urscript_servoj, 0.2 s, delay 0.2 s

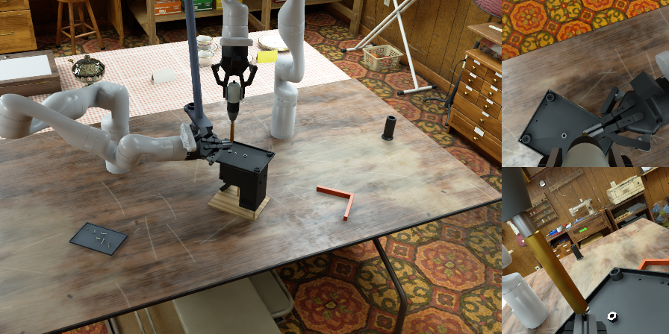R joints -49 73 -76 119 -20 29 82, 398 -65 245, -11 97 -21, 88 0 -47, 2. L joints 46 16 -9 68 12 82 145, 402 -41 428, 27 -11 -96, -34 -94 1, 36. Camera 1738 -633 1211, -73 36 -58, 41 91 5
servoj([-0.8516, 1.2760, -1.3206, 2.0855, -0.3537, 0.5137, 1.4229]) # right
rq_move(250) # right
servoj([0.8111, 0.2754, -0.1521, 1.1953, 0.2039, 1.4251, 2.5344]) # left
rq_move(147) # left

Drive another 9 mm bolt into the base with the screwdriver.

servoj([-0.8567, 1.2835, -1.3317, 2.0919, -0.3405, 0.4992, 1.4458]) # right
rq_move(255) # right
servoj([0.8060, 0.2812, -0.1518, 1.1982, 0.2031, 1.4188, 2.5394]) # left
rq_move(254) # left
